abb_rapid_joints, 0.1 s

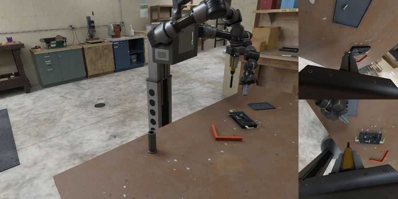R joints 116 -1 -107 99 -68 23 131, 465 10 304, 0 2 -100, 87 -50 -1, 28. L joints 78 36 -108 97 -29 3 15, 537 103 100, 12 -63 -77, 72 -48 51, 3. Torso joints 766. Base. Camera 857 -1283 624, -60 70 -39, 77 63 -5
T_ROB_R: MoveAbsJ [116.0,-0.8,-106.6,99.1,-68.0,22.6,130.8], vmax, fine, tool0;
T_ROB_R: g_MoveTo 27.9;
T_ROB_L: MoveAbsJ [78.3,36.2,-107.6,97.3,-29.5,2.6,15.1], vmax, fine, tool0;
T_ROB_L: g_MoveTo 2.7;
Set_torso [765.6];
Set_base [0.0,0.0,0.0];

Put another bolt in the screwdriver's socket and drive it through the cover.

T_ROB_R: MoveAbsJ [116.1,-0.8,-106.6,99.1,-68.0,22.7,130.9], vmax, fine, tool0;
T_ROB_R: g_MoveTo 0.0;
T_ROB_L: MoveAbsJ [77.1,39.2,-109.4,101.0,-21.4,2.9,-8.2], vmax, fine, tool0;
T_ROB_L: g_MoveTo 0.1;
